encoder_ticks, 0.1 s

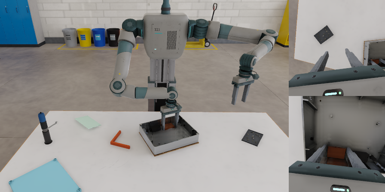R joints 43 13 -90 103 -137 90 67, 382 34 29, -1 0 -100, 40 -92 0, 86. L joints 66 79 -82 124 77 -80 72, 433 441 258, 0 0 -100, 44 -90 0, 72. Torso joints 872. Base. Camera 1604 -110 896, -89 -2 -46, -2 100 -1
2536,2195,1020,3217,490,3067,2808,86,2798,2946,1119,3459,2927,1138,2863,72,872,0,0,2048

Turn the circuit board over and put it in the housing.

2540,2196,1023,3223,494,3073,2810,95,2798,2946,1120,3459,2928,1138,2862,72,872,0,0,2048
